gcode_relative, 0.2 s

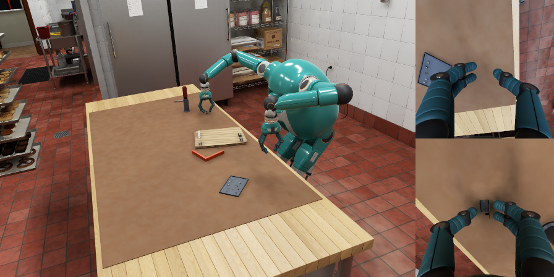R 428 -492 788, 0 0 -100, 92 -39 0, 28, tips 0 -22 145, 12 23 146, -12 23 146. L 410 399 893, 0 0 -100, -96 27 0, 29, tips 0 24 145, 12 -22 146, -12 -23 146. Base. Camera 1119 1621 1669, -27 -85 -45, -94 34 -7

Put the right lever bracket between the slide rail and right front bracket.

T1 G91 G1 X0.0 Y-0.1 Z-5.3 A0.0 B0.0 C0.0 S31.7
T1 M100 (thumb) 0.0 -2.0 0.4
T1 M100 (index) 0.0 1.4 1.2
T1 M100 (middle) 0.0 1.3 1.2
